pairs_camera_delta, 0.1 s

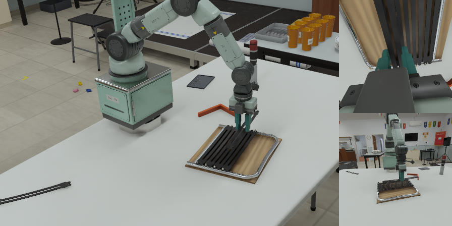R 282 52 1781, 8 88 48, -88 -16 45, 27. Camera 1006, -8 -88 -47

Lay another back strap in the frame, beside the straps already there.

position x=-7 y=+21 z=-45 rotation rx=-0.4 ry=+0.4 rz=+0.1 grip=-6
